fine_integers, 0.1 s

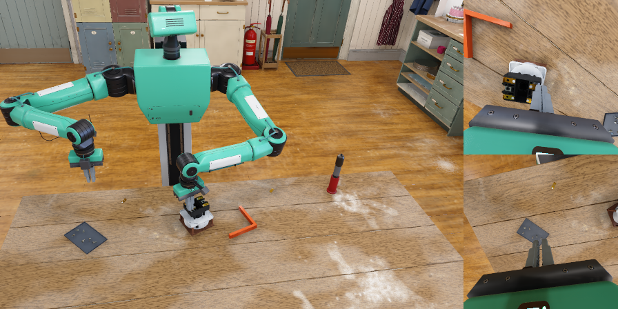R 489 -330 252, -1 0 -100, 0 100 0, 7. L 559 33 135, -1 2 -100, 43 -90 -3, 0. Base. Camera 1636 -33 1166, -80 16 -58, 16 99 5
48929,-33008,25209,11,-31350,-39,658,55887,3325,13529,-30372,-6915,126,5,0,0,0

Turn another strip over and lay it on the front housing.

48933,-32997,25207,12,-31350,-37,829,55732,3420,13241,-30372,-6915,133,15,3,-4,-3
